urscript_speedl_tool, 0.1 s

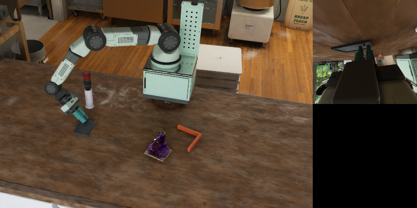R -336 1203 1489, 66 71 -24, 34 0 94, 12. Camera 1228, 2 59 81, 100 -3 0

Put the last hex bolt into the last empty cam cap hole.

speedl(in_tool([0.011, 0.000, 0.011, 0.00, 0.00, 0.00]), a=5)
rq_move(222)
